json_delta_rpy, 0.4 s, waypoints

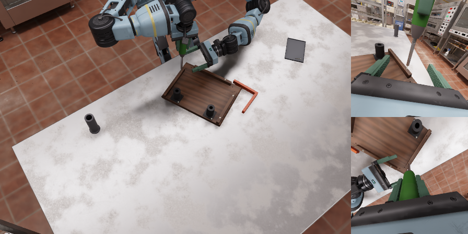R 367 -226 968, -4 1 -100, -33 -94 1, 33. L 378 -186 855, -24 -96 -17, -97 24 0, 100. Base. Camera 1085 -767 1961, -39 28 -88, 57 82 1

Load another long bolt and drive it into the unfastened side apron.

{"right": {"position": {"x": -0.1, "y": -0.1, "z": -8.8}, "grip": 0.00}, "left": {"position": {"x": -0.1, "y": 0.0, "z": 0.0}}}
